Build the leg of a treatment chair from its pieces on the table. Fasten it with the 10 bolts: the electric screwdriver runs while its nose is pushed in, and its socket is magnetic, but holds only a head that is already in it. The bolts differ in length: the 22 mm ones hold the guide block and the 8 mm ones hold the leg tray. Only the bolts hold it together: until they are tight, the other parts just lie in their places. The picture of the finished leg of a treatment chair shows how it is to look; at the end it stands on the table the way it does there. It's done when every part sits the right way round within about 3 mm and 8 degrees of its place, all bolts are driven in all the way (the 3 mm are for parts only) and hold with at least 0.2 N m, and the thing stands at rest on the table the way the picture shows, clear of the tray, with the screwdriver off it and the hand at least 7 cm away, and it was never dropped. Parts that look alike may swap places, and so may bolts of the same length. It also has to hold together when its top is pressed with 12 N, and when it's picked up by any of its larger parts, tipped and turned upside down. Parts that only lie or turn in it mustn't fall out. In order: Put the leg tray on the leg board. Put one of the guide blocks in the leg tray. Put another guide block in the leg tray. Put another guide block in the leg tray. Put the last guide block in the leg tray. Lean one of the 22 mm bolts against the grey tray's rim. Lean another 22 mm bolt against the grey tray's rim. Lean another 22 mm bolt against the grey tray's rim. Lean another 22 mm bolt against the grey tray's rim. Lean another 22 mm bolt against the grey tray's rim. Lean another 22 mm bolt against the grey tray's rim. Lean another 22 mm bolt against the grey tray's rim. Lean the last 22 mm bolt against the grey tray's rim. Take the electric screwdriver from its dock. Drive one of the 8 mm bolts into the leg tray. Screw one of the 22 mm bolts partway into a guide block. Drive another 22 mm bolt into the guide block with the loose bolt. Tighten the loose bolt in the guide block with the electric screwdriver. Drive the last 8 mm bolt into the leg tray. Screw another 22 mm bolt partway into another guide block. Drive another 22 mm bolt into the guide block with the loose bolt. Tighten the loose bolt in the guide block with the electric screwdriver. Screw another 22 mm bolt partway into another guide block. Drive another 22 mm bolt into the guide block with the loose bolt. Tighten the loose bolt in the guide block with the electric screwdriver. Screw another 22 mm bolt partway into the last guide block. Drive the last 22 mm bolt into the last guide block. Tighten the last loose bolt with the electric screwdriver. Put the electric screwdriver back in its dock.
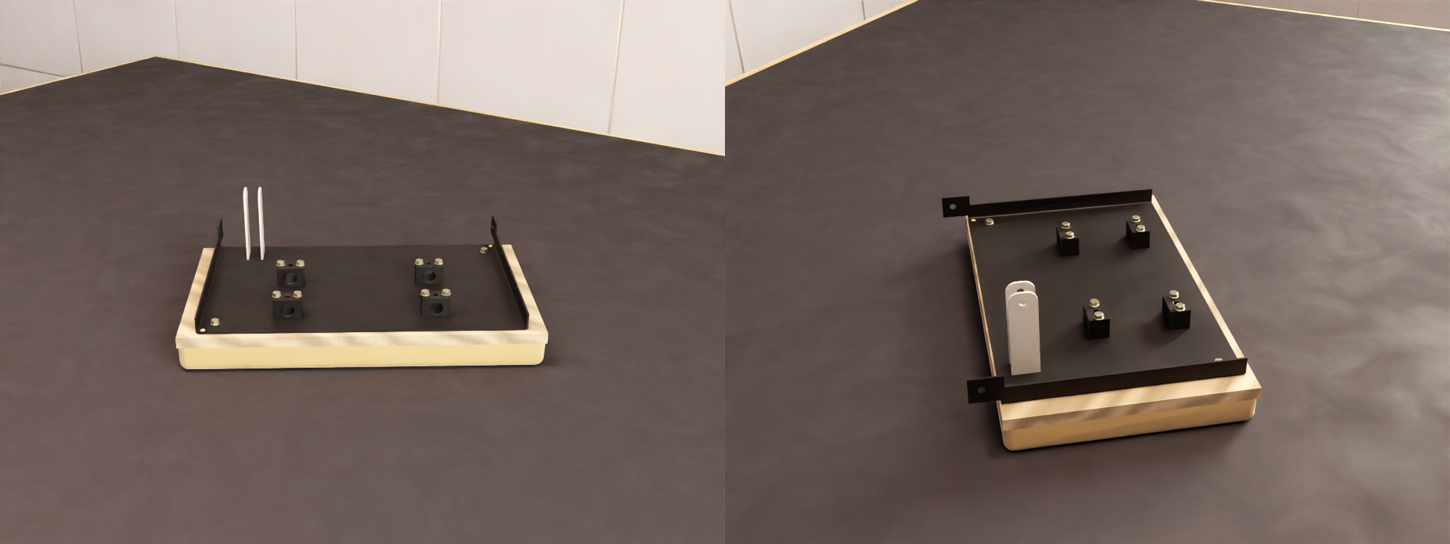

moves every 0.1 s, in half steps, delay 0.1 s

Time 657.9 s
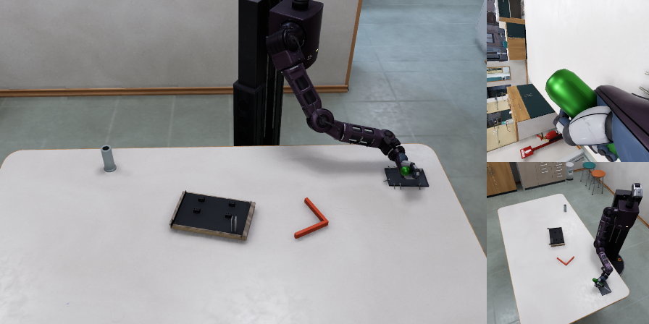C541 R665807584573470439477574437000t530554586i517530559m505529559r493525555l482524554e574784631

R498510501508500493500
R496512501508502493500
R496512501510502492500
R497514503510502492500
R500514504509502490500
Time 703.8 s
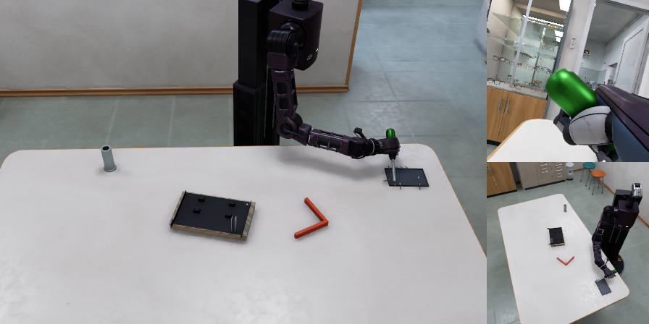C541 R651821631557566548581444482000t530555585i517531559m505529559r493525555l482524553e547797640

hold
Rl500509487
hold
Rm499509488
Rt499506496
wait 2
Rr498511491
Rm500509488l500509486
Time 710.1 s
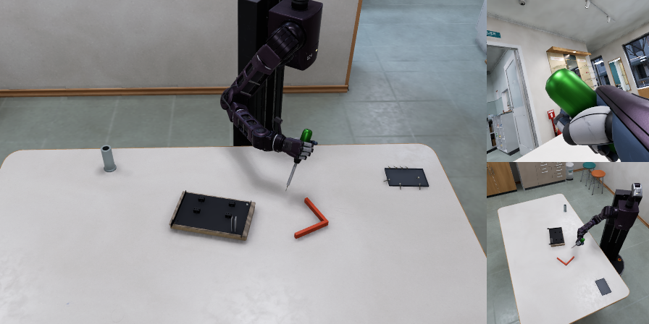C541 R564787589596526505518449416000t530555585i517531559m504529559r493525555l482524553e494787668

R403480454507526484500
R401482455507526484500m500509488
R401482455507528484500i501508484e494494500
R401484455504528483500l500509486
R403486456504528483500
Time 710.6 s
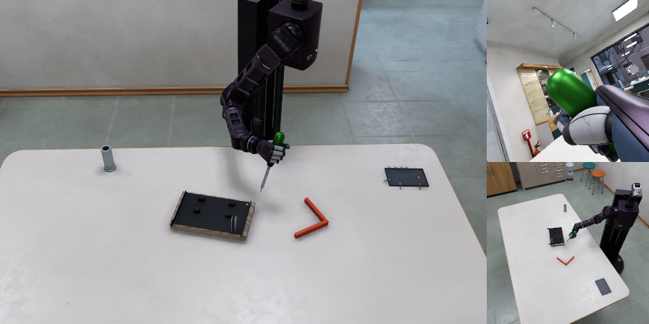C541 R540782577598514486493453412000t530555585i517531559m505529559r493525555l482524553e493787670

R407488455502526484500
R412490455502524484500
R433502466502520489500
R460518481
R484520493501506497500
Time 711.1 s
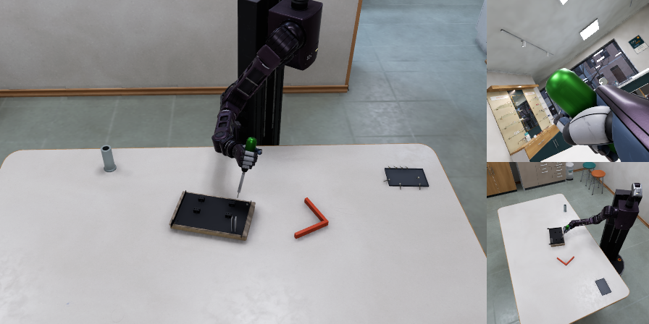C541 R519779566594501467470458414000t530555585i517531559m505529559r493525555l482525553e494788666

hold
R500502500
hold
Ri501508485
hold
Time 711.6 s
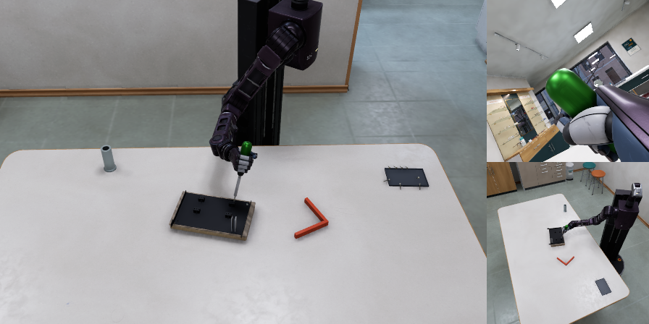C541 R516782565593500464467459415000t530555585i517531559m505529559r493525555l482525553e496789666

Rt499506496
hold
hold
R503498501501500502500
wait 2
R504500500
R504506500
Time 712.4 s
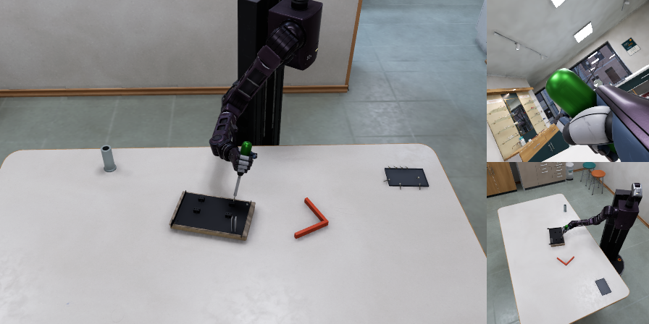C541 R516782565593500464467459415000t530555585i517531559m505529559r493525555l482525553e496789666

R504508500
R503508501
R503504501
R503502501
hold
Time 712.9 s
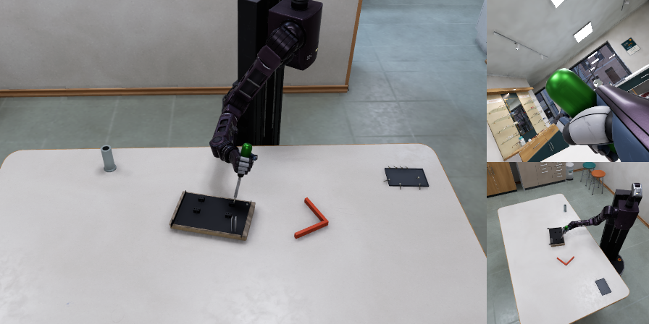C541 R516784565593500464467459415000t530555585i517531559m505529559r493525555l482525553e497789665

R503500501
R503500501
R505500502
R505500502
R506500504
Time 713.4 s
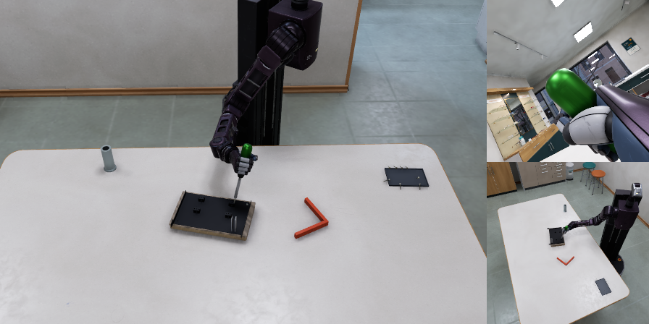C541 R517784565593500464467459415000t530555585i517531559m505529559r493525555l482525553e497789665

Rr498511491
R505500502
hold
hold
hold
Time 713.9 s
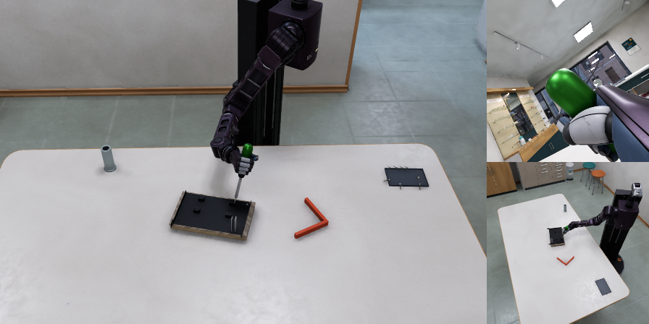C541 R517785566593500464468459415000t530555585i517531559m505529559r492525555l482525553e497790666

Rt498506497
hold
Re552530486
hold
hold
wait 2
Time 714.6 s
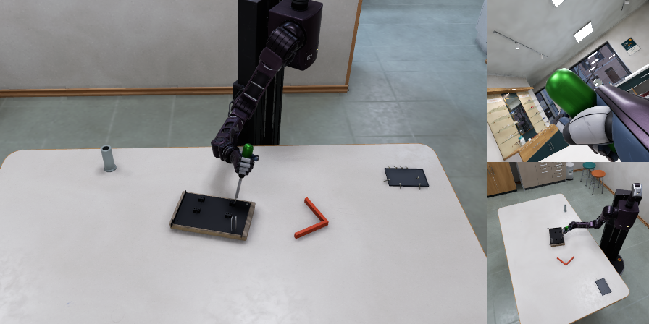C541 R517785566593500464468459415000t530555586i517531559m505529559r492525555l482525553e504793664

R501498502
hold
hold
hold
hold
Rr499511491
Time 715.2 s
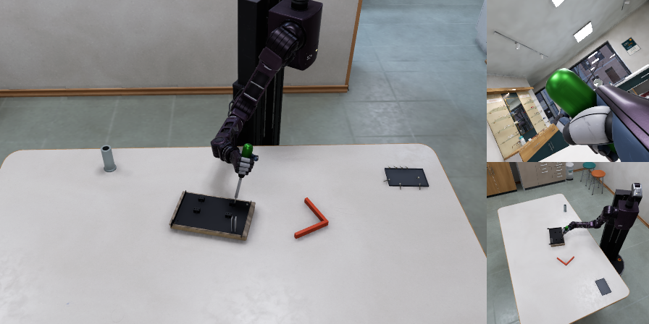C541 R517785566593500464467459415000t530555586i517531559m505529559r493525555l482525553e504793664

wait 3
R499496496502500499500
R495494491506500498500t498506495
R490490485510500494500
R486490480515500490500
R480490476518502485500
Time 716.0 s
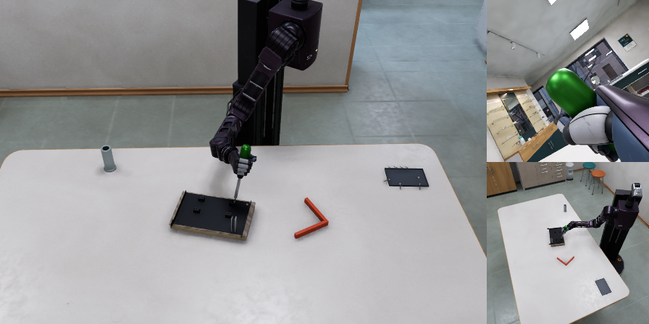C541 R515784564593498464466464413000t530555585i517531559m505529559r493525555l482525553e502793663

R475494473519502484500t499505497
R474496472519500484500
R474500472520500486500l500509487
R481502478515500490500
R488502485510500494500
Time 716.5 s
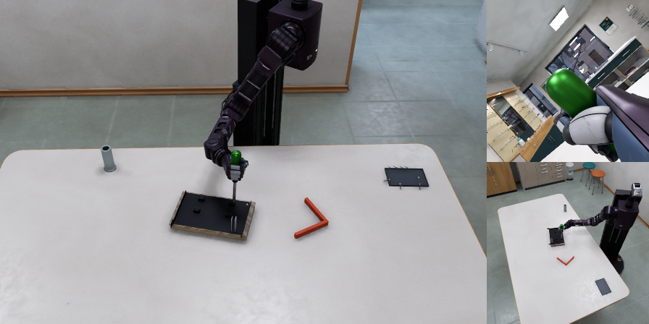C541 R509783557593491463462483409000t530555585i517531559m505529559r493525555l482525554e497789658

R495502493505500496500t498505497
hold
hold
Rt499505498
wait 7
Rt498506496l500509486
hold
R503500501
R504504500
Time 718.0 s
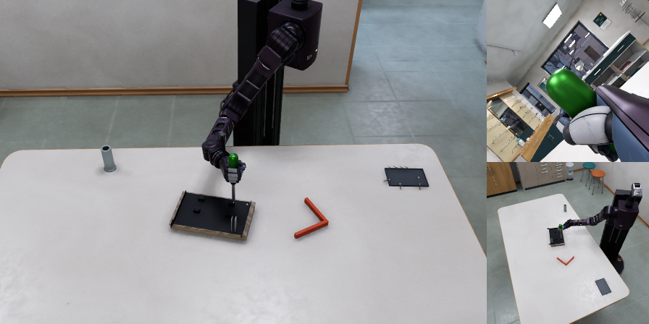C541 R508783556592489463462487408000t530555586i517531559m505529559r493525555l482525554e495788657

hold
R504502500
Rt498505496
hold
R503500501
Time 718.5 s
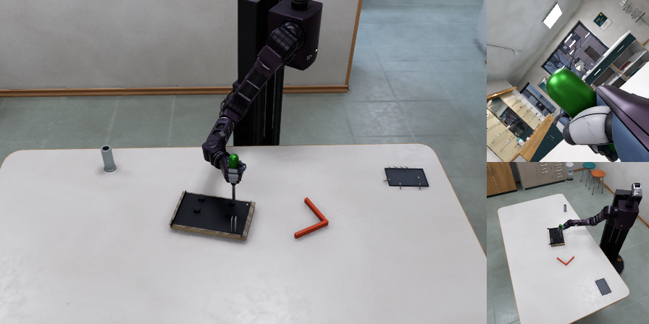C541 R508784556592490463462487408000t530555586i517531559m505529559r493525555l482525554e496788656

hold
hold
R503498501t499505497
hold
hold
hold
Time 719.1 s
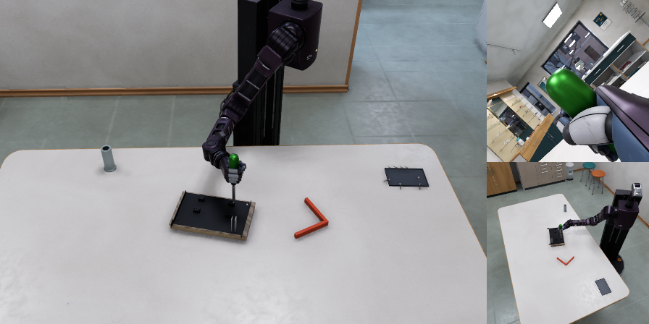C541 R508784556592490463462487408000t530555585i517531559m505529559r493525555l482525554e496788656

hold
hold
Re526514490
hold
hold
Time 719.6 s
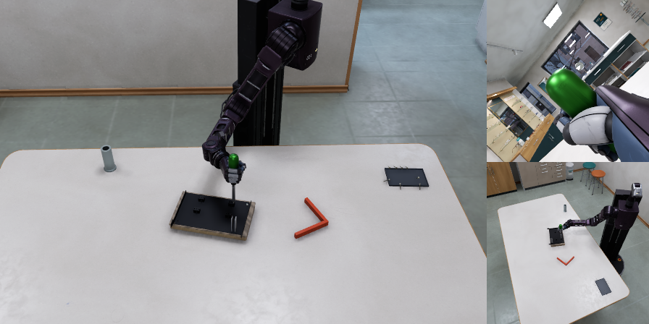C541 R508784556592489463462487408000t530555585i517531559m505529559r493525555l482525554e497789656

hold
hold
hold
R503498501
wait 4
Rt498504498
R503502501
R504506500
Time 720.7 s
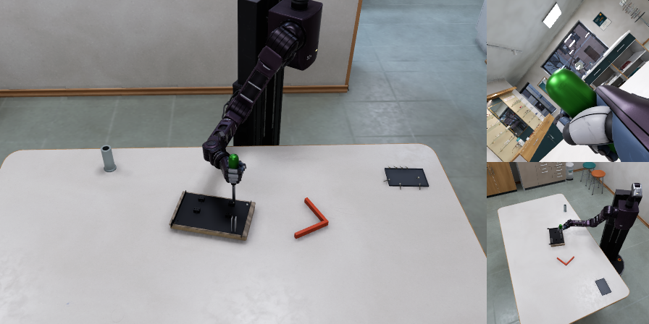C541 R508784556592489463462487408000t530555585i517531559m505529559r493525555l482525554e499790655

R504508500
R504510500
R504508500
R504506500
Rt499505497l499508486
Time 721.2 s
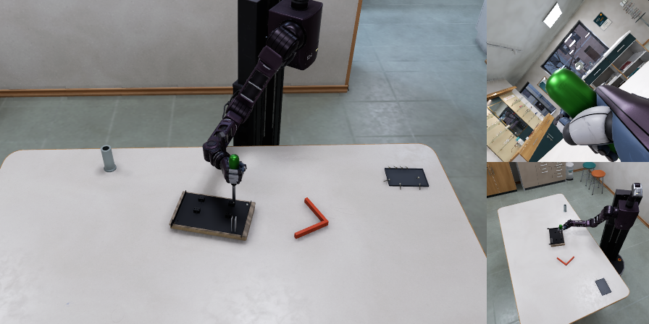C541 R508785556592490463462487408000t530555586i517531559m505529559r493525555l482525554e499790655

hold
R503506501
R502508499
hold
Rm500509488
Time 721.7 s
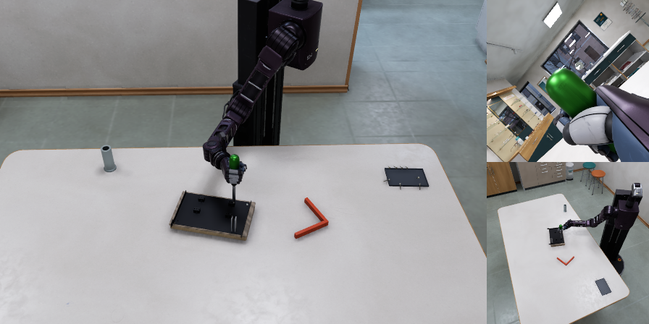C541 R509785556592491463462487408000t530555586i517531559m505529559r493525555l482524553e499790655

R504506499l500509486
hold
R504506500
R505506502
R503506503r498510490
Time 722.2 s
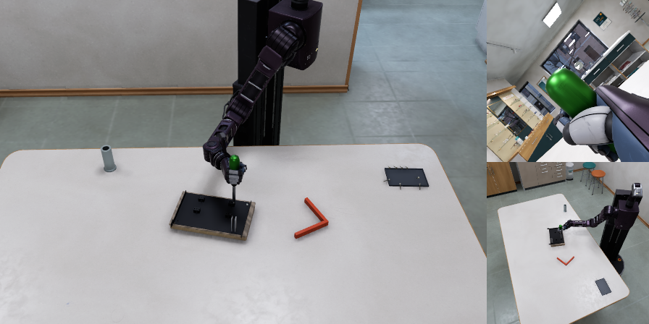C541 R509785556592491463462487408000t530555586i517531559m505529559r493525555l482525553e499790655

hold
R501508502
Rl500509486
hold
R502506499r499511491
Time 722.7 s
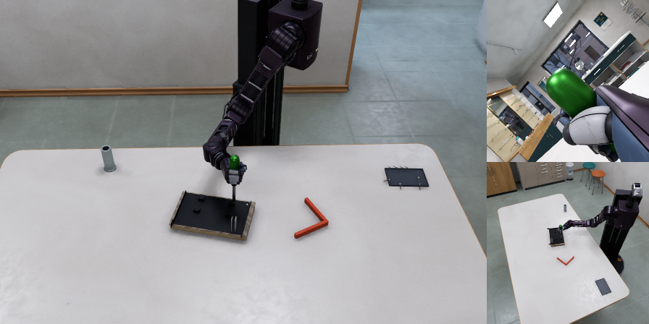C541 R509785556592491463462486408000t530555586i517531559m505529559r492525555l482525553e500790655

hold
hold
hold
hold
Re547522482
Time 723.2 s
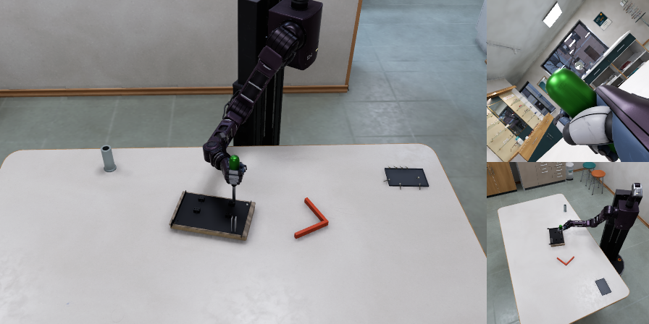C541 R509785556592491463462487408000t530555586i517531559m505529559r493525555l482525553e500790655

hold
hold
hold
R503502501
R501498504499494498500
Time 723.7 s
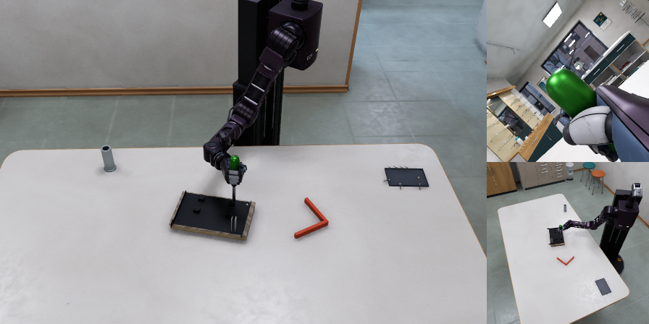C541 R509785556592491463462487408000t530555586i517531559m505529559r493525555l482525553e505793653

R500492506499492498500
R500490504
R501486504500496500500
R503480503500498500500
R504482505
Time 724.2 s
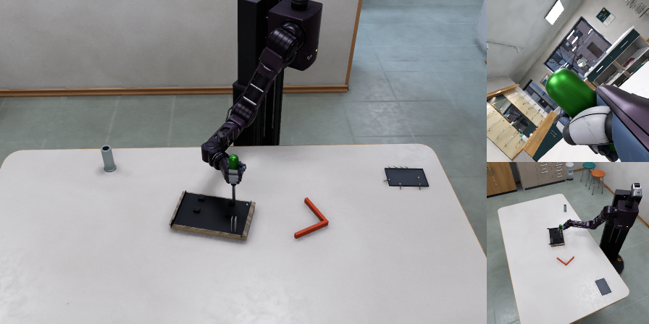C541 R508785557594489466465487407000t530555586i517531559m505529559r493525555l482525553e504792652

R503490503
R503496501m499509488
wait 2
Rr498511492
hold
Rm500509488
hold
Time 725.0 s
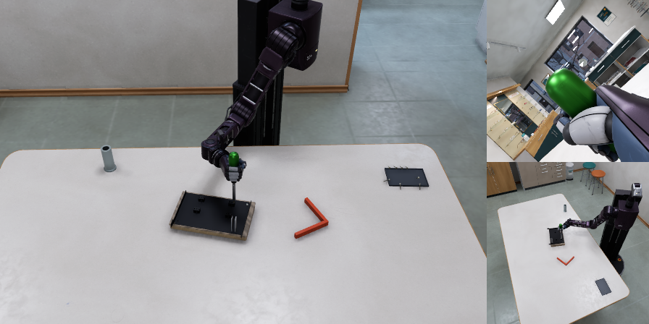C541 R508782557594489467466487407000t530555585i517531559m505529559r493525555l482525553e503792653

hold
hold
hold
Rr499511491
hold
hold
hold
hold
hold
hold
hold
Rm500509488
hold
hold
hold
Rt498505496
hold
hold
hold
hold
hold
Rt499504498
hold
hold
Rr499510490
hold
hold
hold
hold
Rr499511491
hold
hold
hold
hold
hold
Rr498511491
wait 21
Rl499509487
hold
hold
Rr499511491
hold
hold
Rt498505497l500509486
hold
hold
hold
hold
hold
Rt499505497
hold
hold
hold
hold
hold
hold
hold
hold
hold
hold
hold
hold
hold
hold
hold
hold
hold
hold
hold
Rl500509485
hold
hold
hold
hold
hold
hold
hold
hold
hold
hold
R507490502503500501500
R519476504508496499500
R537466507517492495500
R557466510526488494500r498511492
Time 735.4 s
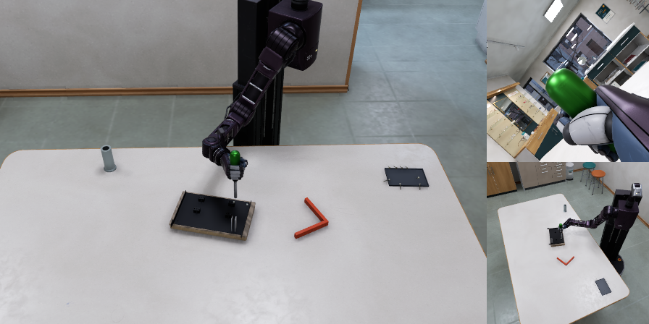C541 R510779557594489468467491406000t530555585i517531559m505529559r493525555l482524553e502792653

R571470511533486491500l501509486
R579474510535484491500
R581478509538484492500
R583484510538484494500l500509486
R586488512538486494500
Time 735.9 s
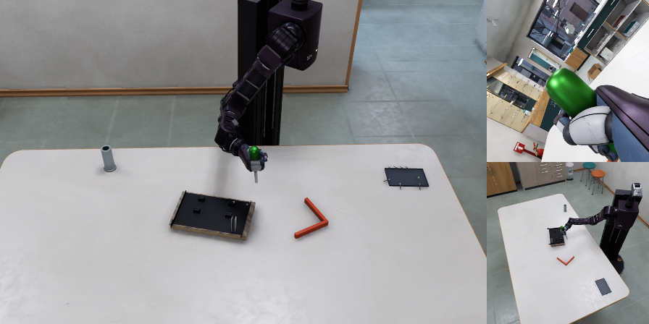C541 R528773561597490477479520404000t530555585i517531559m505529559r492525555l483525553e494787657

R588494511539486496500
R592498509539486496500r499511491
R596498510540486497500
R603498511540488499500
R611502515540488504500
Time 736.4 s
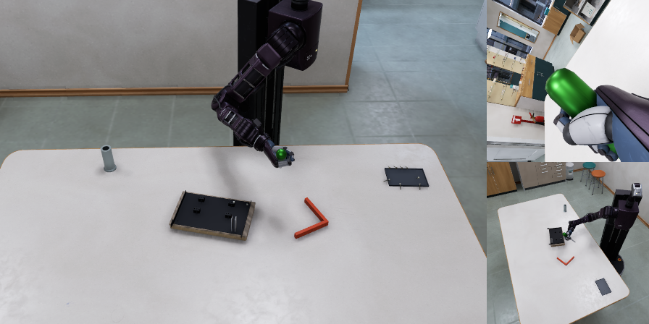C541 R550771564598491485492551414000t530555585i517531559m505529559r492525555l482525553e486780651

R614506516539490506500
R616508517537492507500
R616510517533494508500
R617514519530496510500l499509486
R615518520526498511500
